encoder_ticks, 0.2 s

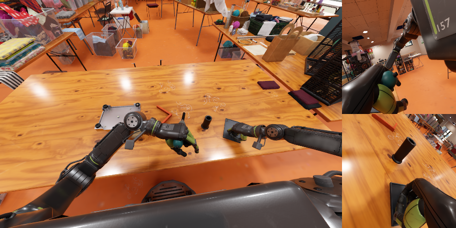R joints 27 90 -70 105 101 -14 -32, 347 -413 -2, -1 0 -100, 86 51 -1, 0, tips 18 41 105, 19 54 106, 7 45 62, -10 43 56, -22 42 51. L joints 31 19 -48 117 100 -65 -31, 230 -97 208, -47 -52 -71, 7 78 -62, 19, tips 15 -23 124, 15 -71 125, 6 -44 74, -10 -37 71, -22 -33 68. Torso joints 409. Base. Head -8 52. Camera 96 -13 611, 61 -8 -79, -14 -99 0
2352,3068,1253,3245,3193,1890,1683,0,18,41,105,19,54,106,7,45,62,-10,43,56,-22,42,51,2396,2266,1501,3374,3190,1306,1697,19,15,-23,124,15,-71,125,6,-44,74,-10,-37,71,-22,-33,68,409,0,0,2048,1959,2637

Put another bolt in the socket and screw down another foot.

2352,3077,1254,3265,3066,1896,1833,0,19,49,100,21,46,101,7,45,63,-10,43,56,-21,42,51,2398,2268,1501,3377,3188,1306,1698,19,15,-23,125,15,-71,125,6,-44,73,-10,-43,60,-21,-39,52,409,0,0,2048,1959,2637
